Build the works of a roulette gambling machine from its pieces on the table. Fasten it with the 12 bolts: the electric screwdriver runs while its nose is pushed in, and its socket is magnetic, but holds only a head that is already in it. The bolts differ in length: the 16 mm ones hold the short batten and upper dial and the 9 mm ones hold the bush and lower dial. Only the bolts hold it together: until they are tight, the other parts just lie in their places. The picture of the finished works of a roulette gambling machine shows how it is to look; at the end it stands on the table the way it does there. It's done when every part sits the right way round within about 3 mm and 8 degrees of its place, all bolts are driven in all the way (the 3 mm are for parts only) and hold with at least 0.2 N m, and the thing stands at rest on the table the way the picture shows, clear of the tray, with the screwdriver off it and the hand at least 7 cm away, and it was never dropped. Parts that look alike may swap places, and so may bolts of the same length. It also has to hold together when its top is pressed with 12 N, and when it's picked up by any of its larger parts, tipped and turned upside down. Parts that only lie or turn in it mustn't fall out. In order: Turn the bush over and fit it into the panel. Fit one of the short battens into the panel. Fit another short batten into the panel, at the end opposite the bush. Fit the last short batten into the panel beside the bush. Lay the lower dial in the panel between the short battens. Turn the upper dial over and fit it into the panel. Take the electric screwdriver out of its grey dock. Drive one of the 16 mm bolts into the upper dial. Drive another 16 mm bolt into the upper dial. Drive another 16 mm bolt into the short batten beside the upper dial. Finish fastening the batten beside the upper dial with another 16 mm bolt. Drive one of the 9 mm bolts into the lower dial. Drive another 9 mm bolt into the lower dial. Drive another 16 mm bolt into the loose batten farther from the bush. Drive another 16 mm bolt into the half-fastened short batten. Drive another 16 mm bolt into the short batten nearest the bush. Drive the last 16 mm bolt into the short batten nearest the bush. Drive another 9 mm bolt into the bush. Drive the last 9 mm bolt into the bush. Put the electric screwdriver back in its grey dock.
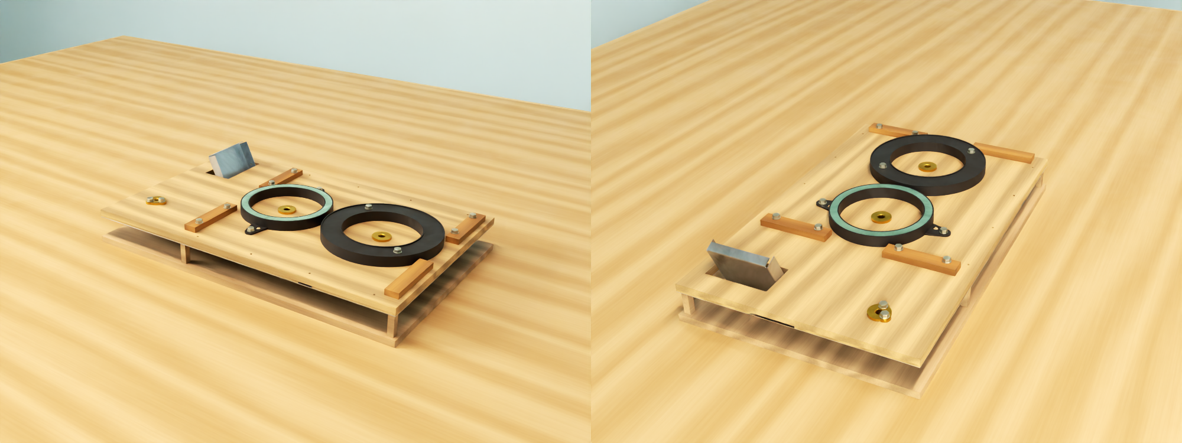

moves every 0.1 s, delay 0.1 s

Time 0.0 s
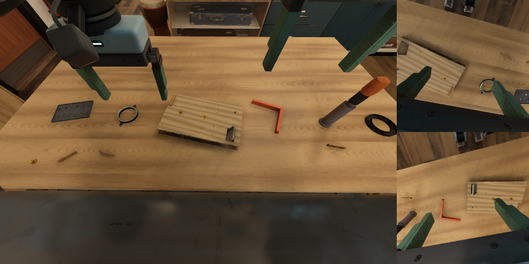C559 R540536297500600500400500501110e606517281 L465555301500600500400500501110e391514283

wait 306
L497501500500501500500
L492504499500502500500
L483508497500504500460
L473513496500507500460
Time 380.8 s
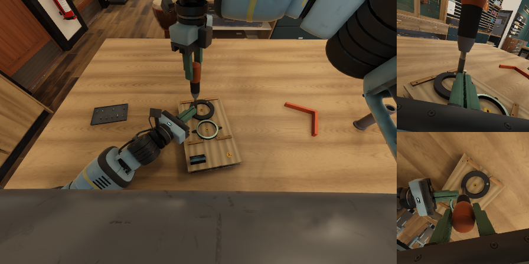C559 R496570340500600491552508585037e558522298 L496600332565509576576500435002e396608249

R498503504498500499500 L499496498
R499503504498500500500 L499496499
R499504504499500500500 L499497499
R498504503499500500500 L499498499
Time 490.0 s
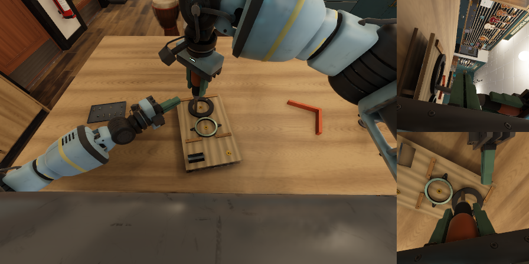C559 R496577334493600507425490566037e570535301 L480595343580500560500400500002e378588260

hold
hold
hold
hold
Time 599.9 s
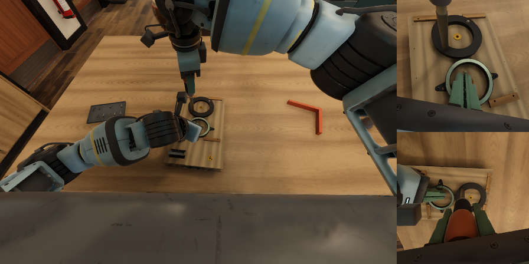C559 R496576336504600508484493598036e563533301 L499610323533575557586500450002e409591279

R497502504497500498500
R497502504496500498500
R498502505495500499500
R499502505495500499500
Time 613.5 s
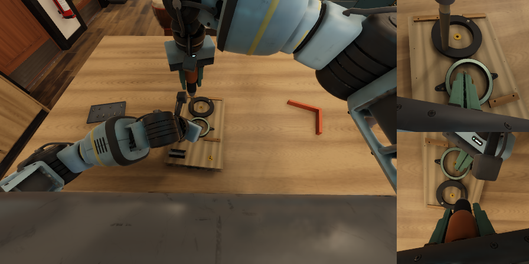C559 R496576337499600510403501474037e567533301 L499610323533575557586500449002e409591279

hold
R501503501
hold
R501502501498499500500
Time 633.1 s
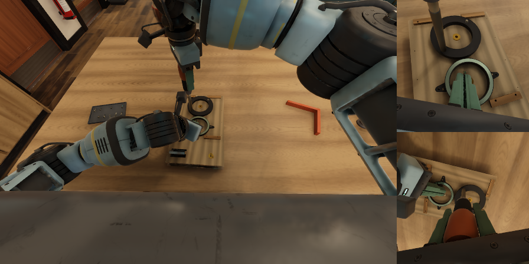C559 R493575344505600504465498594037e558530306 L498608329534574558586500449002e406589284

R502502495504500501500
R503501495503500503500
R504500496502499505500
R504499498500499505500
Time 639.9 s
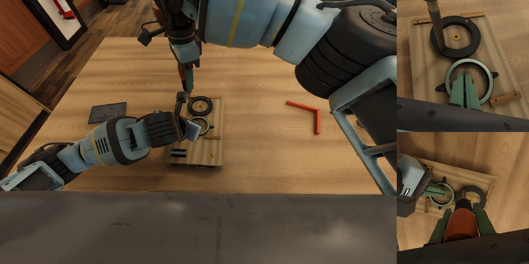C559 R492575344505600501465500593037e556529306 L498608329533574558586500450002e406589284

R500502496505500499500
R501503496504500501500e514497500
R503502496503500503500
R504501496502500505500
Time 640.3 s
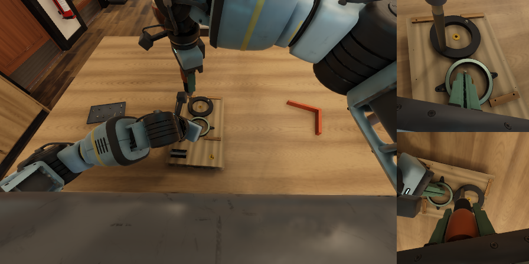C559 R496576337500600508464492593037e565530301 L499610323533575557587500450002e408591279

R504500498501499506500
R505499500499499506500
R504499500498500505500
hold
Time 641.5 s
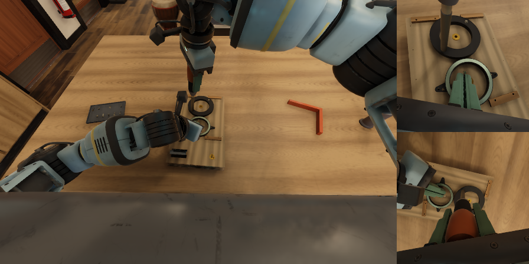C559 R498575336491599508465489593037e572530300 L500609323534575557586500450002e409590278

R501500500
R501501500
hold
R501500500
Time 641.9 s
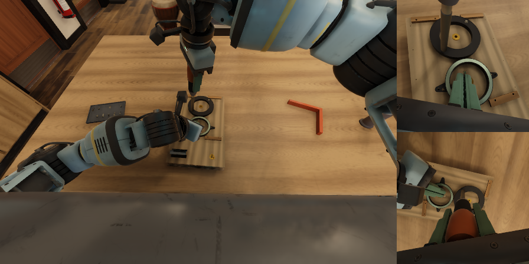C559 R498575336491599508465489593037e573530300 L500609323534575557586500450002e409590278

hold
hold
hold
hold
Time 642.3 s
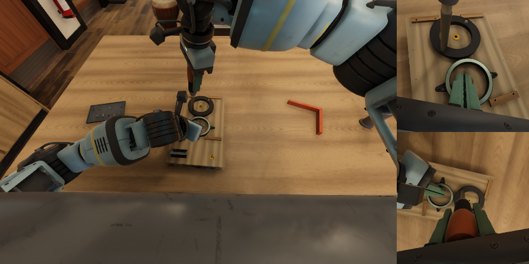C559 R498575336491599508465489593037e573530300 L500609323534575557586500450002e409590278

hold
R501502500
hold
R501501500
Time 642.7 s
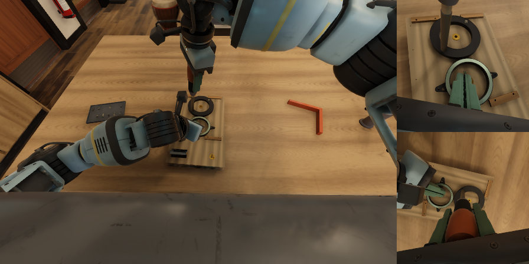C559 R498575336492599508465490593037e573530300 L500609323534575557586500450002e409590278

hold
hold
hold
hold
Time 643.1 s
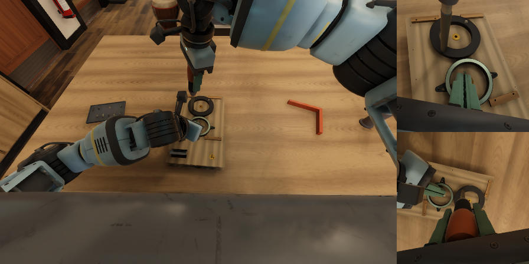C559 R498575336491599508465489593037e573530300 L500609323534575557586500450002e409590278

hold
hold
hold
hold
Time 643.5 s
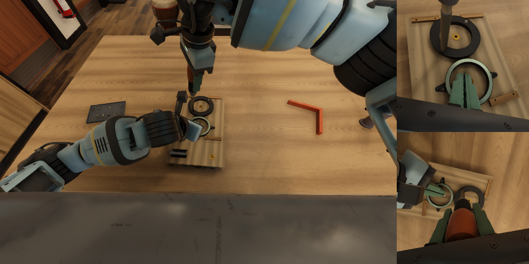C559 R498575336492599508465489593037e572530300 L500609323534575557586500450002e409590278

hold
hold
hold
hold
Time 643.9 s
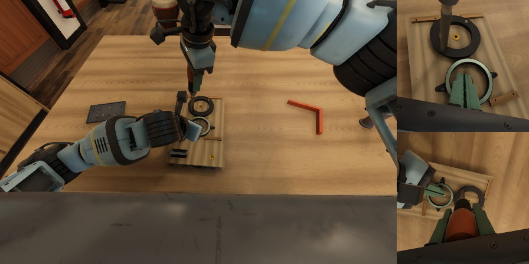C559 R498575336492599508465489593036e572530300 L500609323534575557586500450002e409590278

hold
hold
R500502500
R500501500
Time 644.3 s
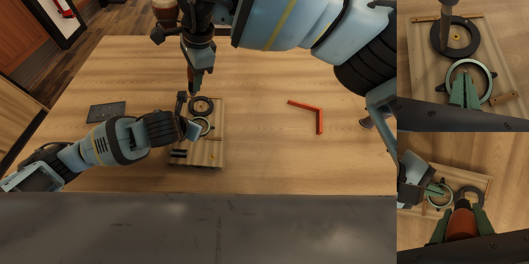C559 R498575336492599508465490593037e572530300 L500609323534575557586500450002e409590278

hold
hold
hold
hold
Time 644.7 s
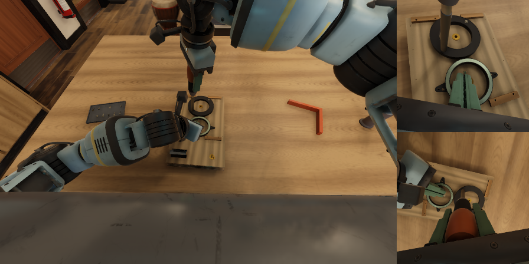C559 R498575336492599508465490593036e572530300 L500609323534575557586500450002e409590278

hold
hold
hold
hold
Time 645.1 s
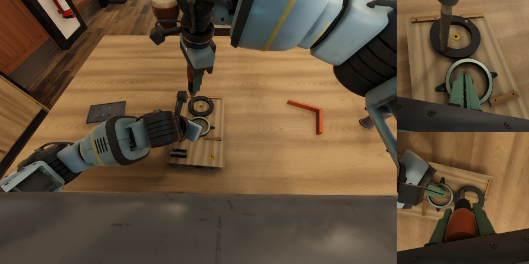C559 R498575336491599508465489593037e573530300 L500609323534575557586500450002e409590278

R501502500
R501501500
hold
hold
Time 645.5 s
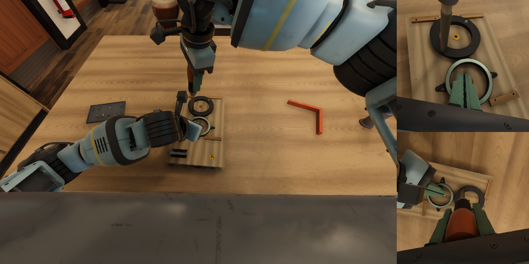C559 R498575336491599508465490593037e573530300 L500609323534575557586500450002e409590278

hold
hold
hold
hold
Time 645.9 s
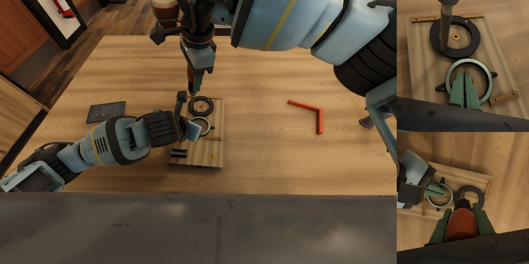C559 R498575336492599508465489593037e573530300 L500609323534575557586500450002e409590278

hold
hold
hold
hold
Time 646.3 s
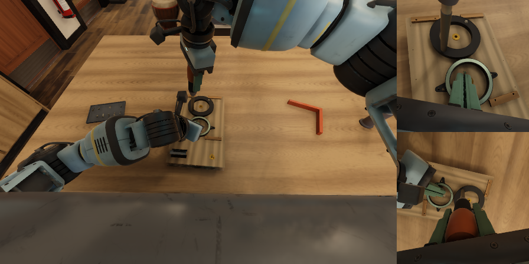C559 R498575336491599508465489593037e573530300 L500609323534575557586500450002e409590278

hold
hold
hold
R500502500
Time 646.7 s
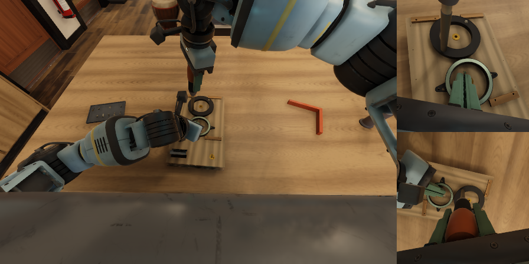C559 R498575336492599508465490593037e572530300 L500609323534575557586500450002e409590278

R500501499
hold
hold
hold
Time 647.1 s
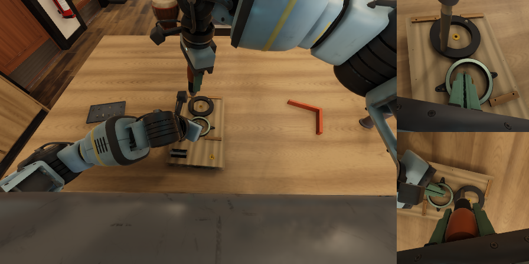C559 R498575336491599508465489593036e573530300 L500609323534575557586500450002e409590278

R501501501499499501500
R502502502498499502500
R502501503497500502500
R503501503497500502500
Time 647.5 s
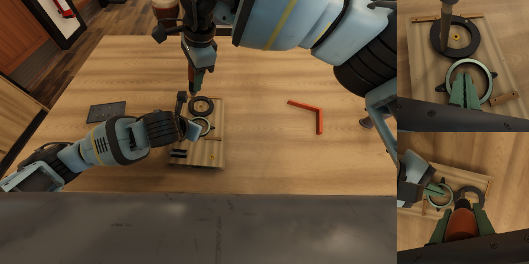C559 R499575337489599506465490593037e573531300 L500609323534575557586500450002e409590278

R502502504496500502500
R502502504496500502500
R501502504496500501500
R502502505496500500500
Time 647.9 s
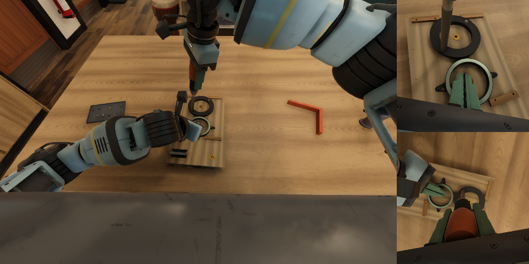C559 R499574338487599502465494593037e573532300 L500609323534575557586500450002e409590279

R501502505495499500500
R501502506495500499500
hold
R502502503497500499500
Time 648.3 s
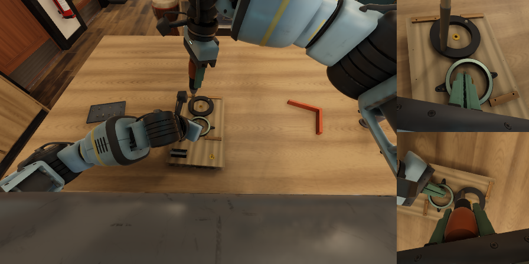C559 R499575340486599498464497593037e571532301 L500609323534575557586500450002e409590279

R502502503497500499500
hold
hold
hold
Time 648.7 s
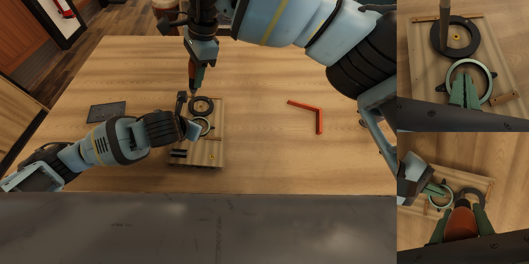C559 R499575340486599498464497593037e571533301 L500609323534575557586500450002e409590279

hold
hold
hold
hold
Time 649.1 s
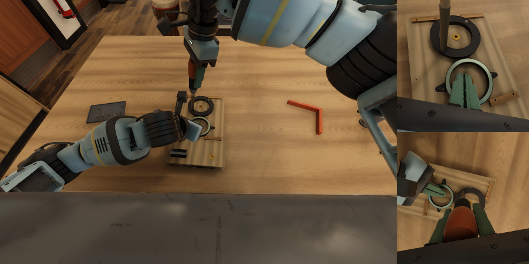C559 R499575340486599498464497593037e571533301 L500609323534575557586500450002e409590279

hold
hold
R502501503
hold
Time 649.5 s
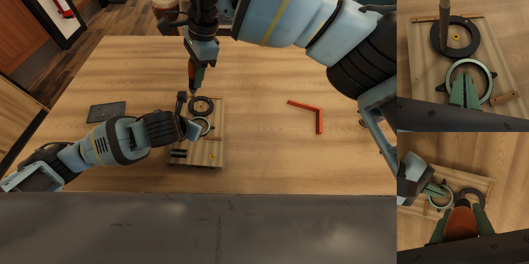C559 R499575340485599498464497593037e571533301 L500609323534575557586500450002e409590279

hold
hold
hold
hold
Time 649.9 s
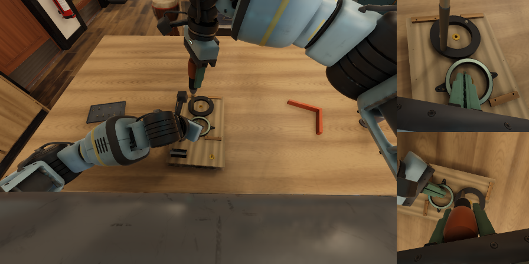C559 R499575340486599497464497593036e571533301 L500609323534575557586500450002e409590279

hold
hold
hold
hold
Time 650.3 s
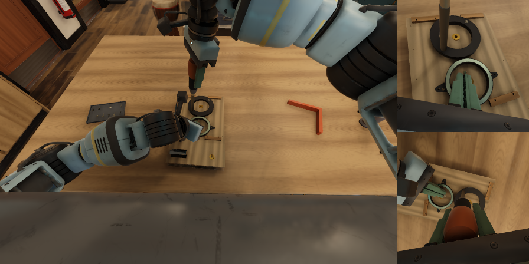C559 R499575340486599497464497593037e571533301 L500609323534575557586500450002e409590279

hold
hold
hold
hold
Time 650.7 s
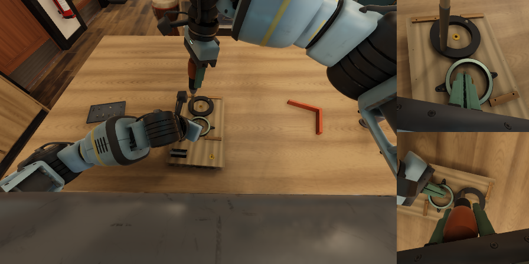C559 R499575340485599498464497593037e571533301 L500609323534575557586500450002e409590279

hold
hold
hold
hold
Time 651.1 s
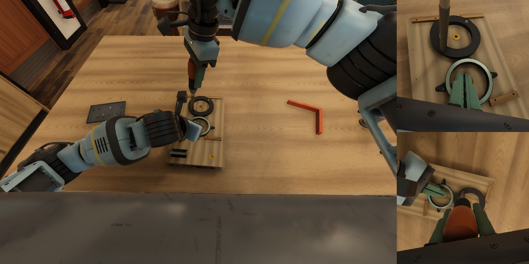C559 R499575340486599498464497593037e571533301 L500609323534575557586500450002e409590279

hold
hold
hold
R502502503
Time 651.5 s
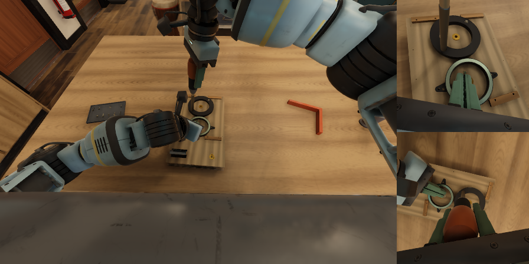C559 R499575340486599498464497593037e571533301 L500609323534575557586500450002e409590279

R502501503
hold
hold
R501501503
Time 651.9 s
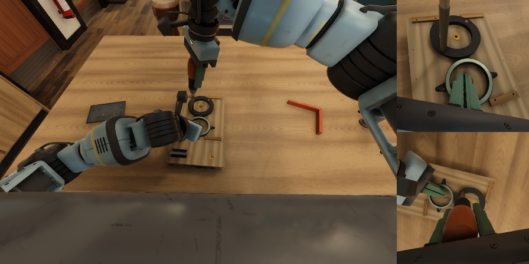C559 R499575340485599498464497593037e572533301 L500609323534575557586500450002e409590279

hold
hold
hold
hold
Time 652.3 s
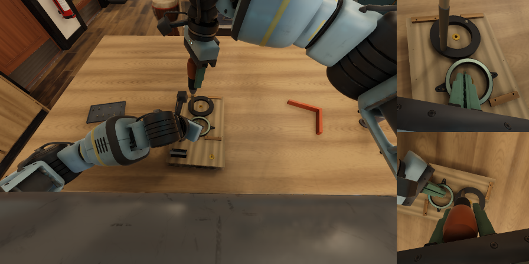C559 R499575340486599498464497593037e571533301 L500609323534575557586500450002e409590279

hold
hold
hold
hold
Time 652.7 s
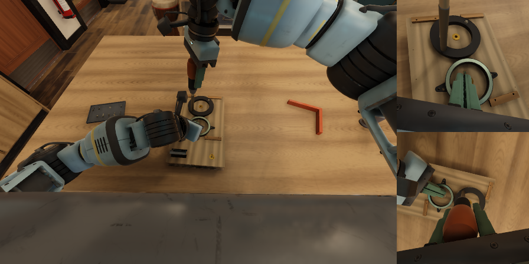C559 R499575340486599498464497593037e571533301 L500609323534575557586500450002e409590279

hold
hold
hold
hold
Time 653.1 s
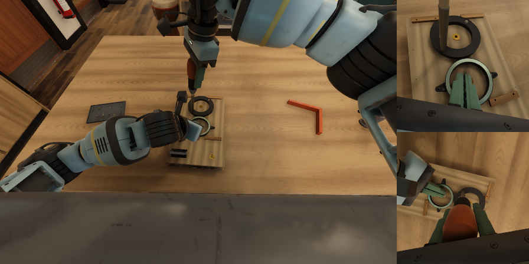C559 R499575340486599498464497593037e571533301 L500609323534575557586500450002e409590279

hold
hold
R501502503
R502501503
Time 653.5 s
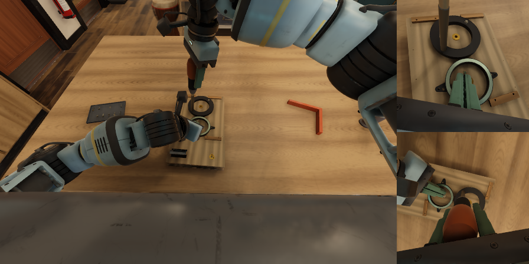C559 R499575340486599498464496593037e571533301 L500609323533575557586500450002e409590279

hold
hold
hold
R501501503
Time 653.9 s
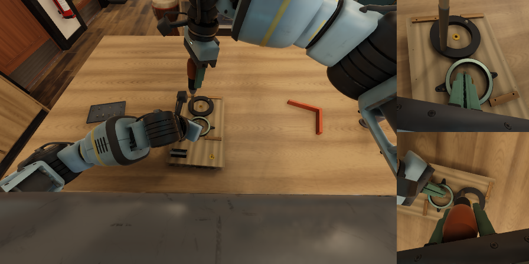C559 R499575340486599498464496593037e572533301 L500609323534575557586500450002e409590279

hold
hold
hold
hold
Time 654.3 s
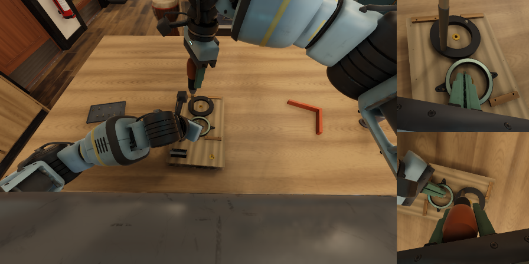C559 R499575340486599498464496593037e571533301 L500609323533575557586500450002e409590279

hold
hold
hold
R502501502
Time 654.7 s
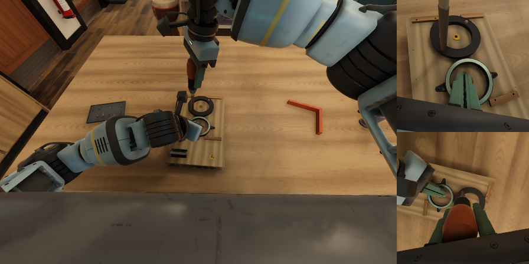C559 R499575340486599498464497593037e571533301 L500609323534575557586500450002e409590279

R502501501498501499500
R502501501499501499500
R502501500500500499500
R502502499500500499500
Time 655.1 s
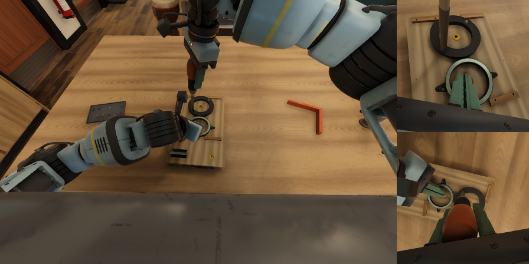C559 R499575339486599500464495593036e573533301 L500609323534575557586500450002e409590279

R501501499501500499500
R501502498502500499500
hold
R500501500501500499500
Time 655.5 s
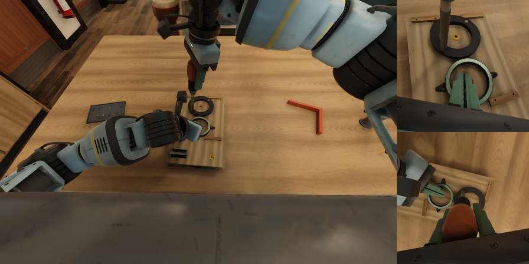C559 R499575338486599503464492593036e574532300 L500609323534575557586500450002e409590279

hold
R500501501
hold
hold
